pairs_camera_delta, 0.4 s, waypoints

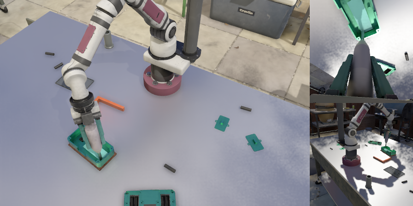R -190 127 917, 14 84 52, 93 -28 22, 37. Camera 936, -1 -64 -77

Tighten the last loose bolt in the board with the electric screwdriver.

position x=+0 y=-2 z=-2 rotation rx=+0.0 ry=-0.1 rz=+0.1 grip=-10
